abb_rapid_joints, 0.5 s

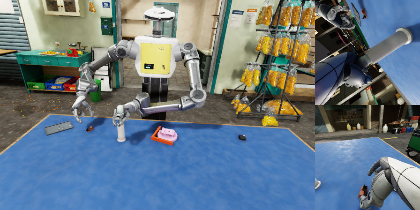R joints -19 59 -9 129 27 -44 83, 478 -400 76, 25 53 -81, 88 -48 -4, 43, tips 12 10 131, 17 92 132, 7 47 80, -11 43 71. L joints 51 18 -83 93 -33 -49 6, 631 -161 146, 99 0 -15, 2 100 9, 0, tips 19 -50 133, 17 -67 135, 7 -41 80, -10 -36 72. Torso joints 714. Base. Camera 1391 39 628, -90 -1 -43, -3 100 5
T_ROB_R: MoveAbsJ [-19.4,59.1,-8.7,128.8,27.4,-43.8,83.1], vmax, fine, tool0;
T_ROB_R: g_MoveTo 43.2;
T_ROB_R: Set_thumb [12.2,10.1,131.3];
T_ROB_R: Set_index [16.6,91.5,132.3];
T_ROB_R: Set_middle [6.6,47.3,80.4];
T_ROB_R: Set_ring [-10.6,43.2,71.3];
T_ROB_L: MoveAbsJ [51.4,17.6,-83.0,93.4,-33.0,-49.5,5.6], vmax, fine, tool0;
T_ROB_L: g_MoveTo 0.0;
T_ROB_L: Set_thumb [18.5,-50.1,133.4];
T_ROB_L: Set_index [17.3,-66.9,134.8];
T_ROB_L: Set_middle [6.9,-40.9,79.8];
T_ROB_L: Set_ring [-9.7,-35.9,71.8];
Set_torso [713.8];
Set_base [0.0,0.0,0.0];

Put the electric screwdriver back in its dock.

T_ROB_R: g_MoveTo 43.5;
T_ROB_R: Set_thumb [12.4,9.6,131.2];
T_ROB_R: Set_index [16.5,91.8,132.6];
T_ROB_R: Set_middle [6.6,47.3,79.8];
T_ROB_R: Set_ring [-10.6,43.2,70.9];
T_ROB_L: MoveAbsJ [51.4,17.6,-83.0,93.4,-33.2,-49.3,5.6], vmax, fine, tool0;
T_ROB_L: g_MoveTo 101.3;
T_ROB_L: Set_thumb [9.0,10.5,132.5];
T_ROB_L: Set_index [24.5,-112.1,135.0];
T_ROB_L: Set_middle [6.9,-109.9,135.0];
T_ROB_L: Set_ring [-11.4,-105.0,132.2];
